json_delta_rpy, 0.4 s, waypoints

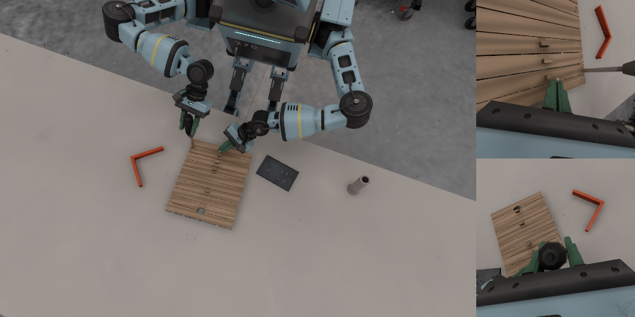R 543 -143 941, 55 -10 -83, -18 -98 0, 35. L 517 -24 809, 29 -59 -76, -35 -80 49, 2. Base. Camera 1010 138 1811, -42 -8 -90, -28 96 5

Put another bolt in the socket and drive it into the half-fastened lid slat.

{"right": {"position": {"x": 0.0, "y": 0.0, "z": -4.0}, "rotation": {"roll": 0.2, "pitch": 0.3, "yaw": 0.0}, "grip": 0.00}, "left": {"position": {"x": -8.5, "y": -59.8, "z": 5.0}, "rotation": {"roll": 8.4, "pitch": -25.2, "yaw": -19.2}, "grip": 0.00}, "base": {"forward": 0.1, "left": 0.2, "turn_left": 0.0}}
